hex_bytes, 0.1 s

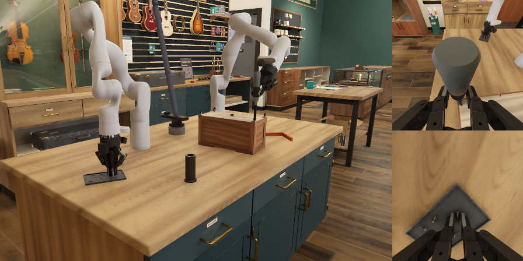R -320 436 1112, 0 100 0, 94 0 -34, 11. L 278 163 1395, -49 64 -59, -77 1 64, 30. Camera 464, 0 24 97, 100 -1 0

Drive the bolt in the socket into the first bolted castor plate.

800800800800800800EB0800800800800800800FFF
